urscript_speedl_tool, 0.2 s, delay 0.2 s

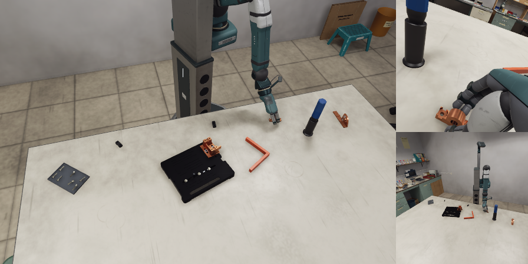R 388 1028 961, 37 93 2, 2 1 -100, 26, tips 15 26 125, 24 67 126, 6 67 125. Base. Camera 1047, 0 76 65, 100 0 0

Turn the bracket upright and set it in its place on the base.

speedl(in_tool([0.000, 0.000, 0.000, 0.00, 0.00, 0.00]), a=5)
rq_move(211)
set_thumb([0.000, 0.035, 0.000])
set_index([0.000, -0.033, 0.003])
set_middle([0.000, -0.020, 0.000])
set_base([0.000, 0.000, 0.00])
